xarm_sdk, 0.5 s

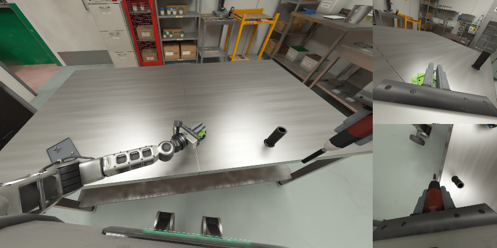R 317 -361 287, 0 0 -100, 81 58 0, 30. L 485 -31 74, 76 -64 -13, -64 -77 3, 8. Base. Head 5 50. Camera 117 7 521, 64 6 -77, 9 -100 0
right.set_servo_cartesian([317.3, -361.4, 286.6, -179.9, -0.1, 125.5])
right.set_gripper_position(230)
left.set_servo_cartesian([485.3, -30.9, 73.7, 167.4, -82.1, -27.5])
left.set_gripper_position(64)
base.move(0.0, 0.0, 0.0)
head.move(5.0, 50.1)

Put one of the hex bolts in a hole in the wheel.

right.set_servo_cartesian([316.9, -361.4, 287.6, -179.9, -0.1, 125.5])
right.set_gripper_position(153)
left.set_servo_cartesian([498.6, -25.9, 62.0, 167.3, -82.1, -27.1])
left.set_gripper_position(0)
